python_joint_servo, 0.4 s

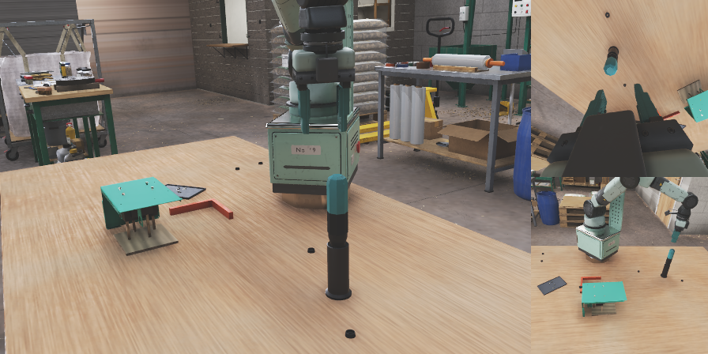R joints -80 44 41 77 -28 72 12, -128 508 314, 2 -5 -100, 94 35 0, 52. Camera -294 1335 479, 30 -91 -29, -95 -30 -5
arm.servo_j([-1.401, 0.773, 0.707, 1.342, -0.496, 1.261, 0.213])
arm.gripper.move(0.052)

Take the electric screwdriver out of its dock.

arm.servo_j([-1.434, 0.843, 0.700, 1.395, -0.571, 1.112, 0.154])
